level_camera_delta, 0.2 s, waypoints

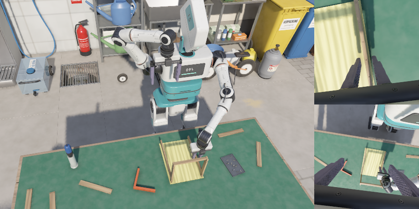R 77 841 1027, 0 100 0, 97 0 24, 128. L 312 1351 872, -2 99 12, 98 0 20, 32. Base. Camera 1395, 3 71 71, 100 -4 0

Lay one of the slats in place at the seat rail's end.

R500500500 L500498500 B500500500
